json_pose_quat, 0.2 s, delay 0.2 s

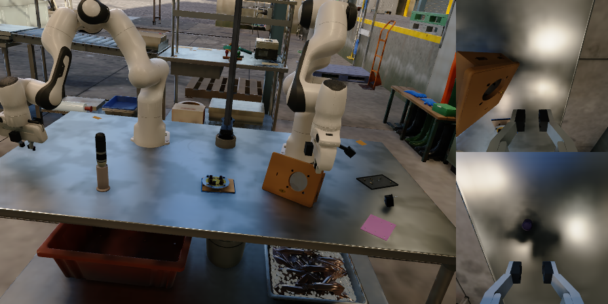R 323 -810 805, -16 1 -99, 15 99 -2, 26. L 559 329 949, -1 0 -100, 100 0 -1, 17. Camera 1668 50 1460, -91 -2 -40, -6 99 9
{"right": {"position": [0.323, -0.810, 0.805], "rotation": [0.083, -0.078, -0.994, 0.002], "gripper": 0.026}, "left": {"position": [0.559, 0.329, 0.949], "rotation": [0.004, -0.707, -0.707, 0.002], "gripper": 0.017}}

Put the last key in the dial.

{"right": {"position": [0.280, -0.809, 0.803], "rotation": [0.010, -0.198, -0.980, 0.000]}, "left": {"position": [0.560, 0.329, 0.949], "rotation": [0.005, -0.708, -0.707, 0.001]}}
